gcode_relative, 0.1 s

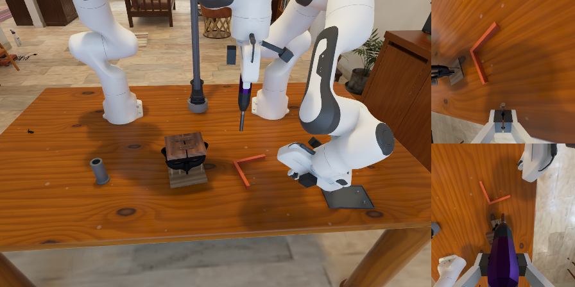R 506 129 385, 1 0 -100, 99 -10 1, 32. L 595 288 113, -42 -41 -81, 21 82 -53, 2. Camera 1118 3 669, -78 6 -63, 7 100 1

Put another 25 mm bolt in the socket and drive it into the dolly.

T1 G91 G1 X0.0 Y-0.1 Z0.0 A0.0 B0.0 C0.0 S23.4
T2 G91 G1 X-2.8 Y-6.4 Z4.3 A-0.5 B3.1 C2.3 S1.4
